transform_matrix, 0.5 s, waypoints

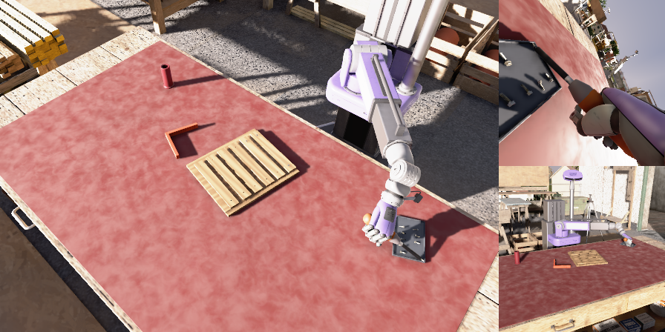R 707 410 20, 26 -29 -92, 86 50 9, 0, tips 36 65 102, 19 31 73, 6 29 74, -8 26 69, -20 27 70. Base. Camera 1391 503 1092, -48 -41 -77, -64 77 0
matrix: -0.438 0.860 0.263 0.707 0.815 0.503 -0.287 0.410 -0.379 0.089 -0.921 0.020; gripper: 0.000; thumb: 0.036 0.065 0.102; index: 0.019 0.031 0.073; middle: 0.006 0.029 0.074; ring: -0.008 0.026 0.069; little: -0.020 0.027 0.070
base: 0.000 0.000 0.000

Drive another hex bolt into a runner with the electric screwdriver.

matrix: -0.436 0.782 0.445 0.718 0.789 0.570 -0.228 0.409 -0.432 0.252 -0.866 0.022; thumb: 0.034 0.072 0.099; index: 0.020 0.030 0.060; middle: 0.005 0.029 0.072; ring: -0.008 0.029 0.052; little: -0.017 0.027 0.052
